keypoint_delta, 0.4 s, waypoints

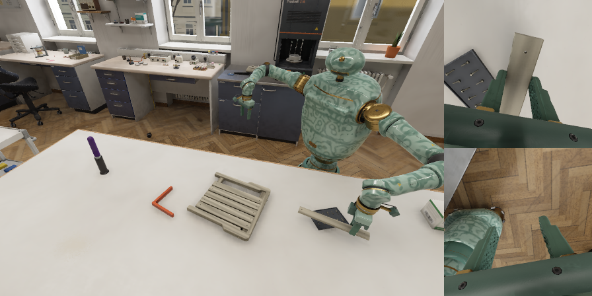R 163 672 1316, 0 100 0, -57 0 82, 58. L 515 737 491, 0 100 -1, -52 0 -86, 33. Base. Camera 823, 0 58 81, 100 0 0

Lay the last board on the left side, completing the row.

R500500500 L452495550510500536490500466 B500500500
